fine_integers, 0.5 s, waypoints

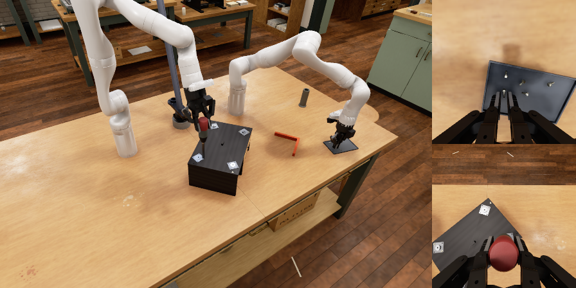R 416 -109 315, 40 1 -92, 1 -100 -1, 36. L 589 572 29, 0 0 -100, 6 100 0, 11. Camera 1112 -519 932, -62 42 -66, 54 84 2
41623,-10929,31501,-30685,-112,-6343,3585,58895,57234,2899,1005,31398,-37,1119

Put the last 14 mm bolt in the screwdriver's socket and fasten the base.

41566,-10926,31051,-30793,-125,-6173,2588,58936,57257,2748,1029,31380,-32,587
